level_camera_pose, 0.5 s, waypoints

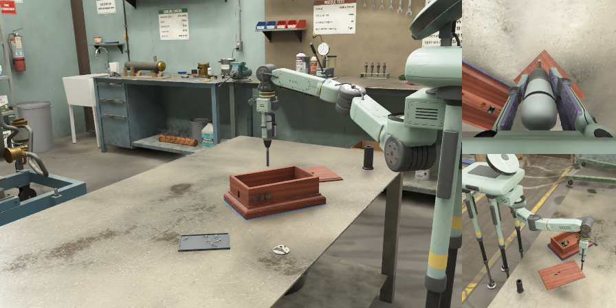R 137 412 1783, 0 100 0, 55 1 83, 35. Base. Camera 1359, -1 27 96, 100 3 0
R534603696500600500555501583035 B500500500

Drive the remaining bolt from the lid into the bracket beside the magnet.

R534606696500600500555501583000
